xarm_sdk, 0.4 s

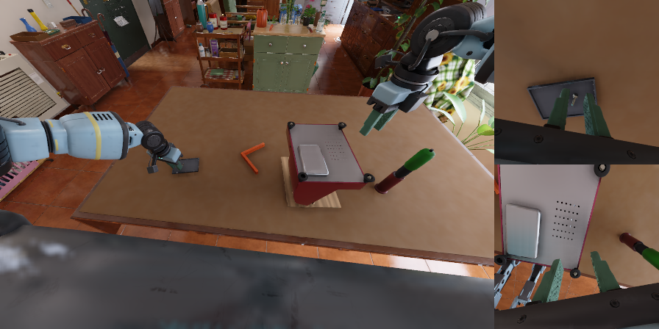R 541 -292 312, -1 0 -100, 50 -86 0, 42. L 544 354 41, 15 -3 -99, 19 98 0, 22. Base. Camera 157 8 605, 60 6 -79, 11 -99 0
right.set_servo_cartesian([540.7, -291.8, 311.6, -179.9, 0.4, 30.2])
right.set_gripper_position(325)
left.set_servo_cartesian([543.9, 354.4, 41.4, 180.0, 9.0, 168.9])
left.set_gripper_position(171)
base.move(0.0, 0.0, 0.0)

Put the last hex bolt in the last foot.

right.set_servo_cartesian([540.9, -291.8, 311.4, -179.9, 0.4, 30.2])
left.set_servo_cartesian([553.7, 353.7, 23.9, 180.0, 9.0, 168.1])
left.set_gripper_position(124)
